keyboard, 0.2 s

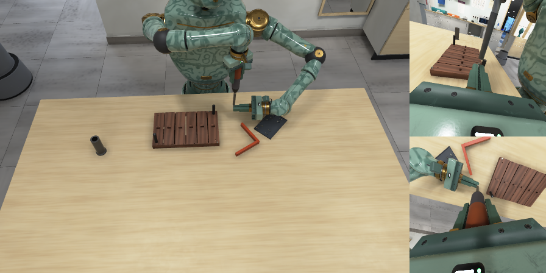R 119 895 925, 0 100 -1, -85 0 -53, 34. L 129 1082 923, -99 8 6, 6 -1 100, 2. Base. Camera 1190, -1 82 58, 100 1 0

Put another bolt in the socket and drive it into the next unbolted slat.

R> x34 L> r6 z3
